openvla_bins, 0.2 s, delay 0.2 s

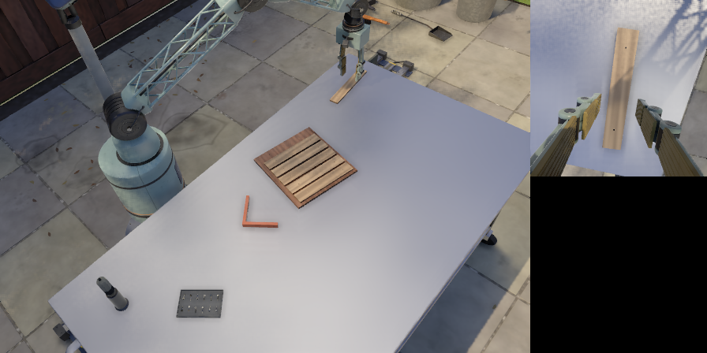R 388 -472 2034, 10 62 78, -79 -43 45, 64. Base. Camera 1404, -10 -62 -78

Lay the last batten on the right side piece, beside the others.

129 135 136 128 128 128 93 128 128 128
